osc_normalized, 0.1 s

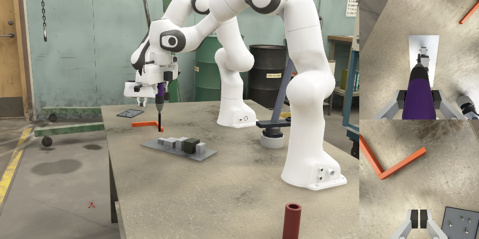R 508 -490 850, 14 32 -94, 89 -46 -3, 3. L 491 -69 1011, 0 0 -100, -75 -66 0, 37. Camera 793 1525 1346, -23 -93 -27, -97 23 1

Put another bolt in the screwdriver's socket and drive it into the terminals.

[0.015, -0.135, -0.001, -0.072, 0.039, -0.015, 0.62, 0.000, 0.000, 0.000, 0.000, 0.000, 0.000, 1.00]
